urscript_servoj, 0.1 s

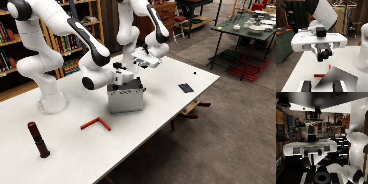R joints -8 -3 26 141 88 79 42, 446 -46 319, -19 96 -19, -98 -20 0, 24. L joints -15 -7 30 148 102 81 37, 452 68 322, 0 -100 -5, -100 0 0, 32. Camera 1175 -676 847, -57 58 -58, 72 70 0
servoj([-0.1463, -0.0572, 0.4461, 2.4660, 1.5309, 1.3771, 0.7398]) # right
rq_move(179) # right
servoj([-0.2690, -0.1144, 0.5174, 2.5894, 1.7742, 1.4214, 0.6482]) # left
rq_move(153) # left

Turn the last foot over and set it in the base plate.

servoj([-0.1498, -0.0203, 0.4469, 2.3561, 1.1951, 1.3725, 0.8088]) # right
rq_move(187) # right
servoj([-0.3213, -0.1236, 0.4607, 2.5996, 1.6191, 1.4143, 0.6594]) # left
